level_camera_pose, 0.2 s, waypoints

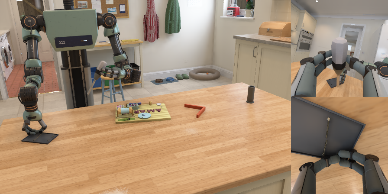R -594 614 1197, -9 99 13, -99 -8 -12, 0, tips 0 -7 128, 12 6 130, -12 6 129. L -249 322 1335, -73 -32 -61, -59 -18 79, 27, tips 0 22 144, 12 -23 146, -12 -22 146. Base. Camera 617, -1 34 94, 100 4 0
R352654549491599513401492488000t500500500i500500500m500500500 L438580584427468439441482579027t500500500i500500500m500500500 B500500500

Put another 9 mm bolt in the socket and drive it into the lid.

R351654549491599514401492488000t500501500i500498499m500499499 L438580584427468439441482579013t500469485i500525490m500525490
